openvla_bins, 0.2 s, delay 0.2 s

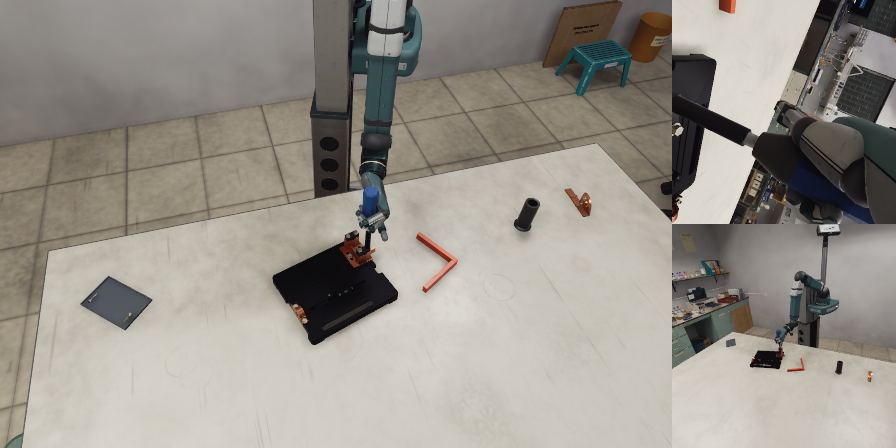R 42 17 1120, -67 74 -9, 68 56 -48, 0, tips 65 96 79, 21 36 84, 4 27 65. Base. Camera 1047, 0 -65 -76

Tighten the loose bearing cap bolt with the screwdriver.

128 128 128 128 128 128 0 128 128 128 128 128 128 128 128 128 128 128 128
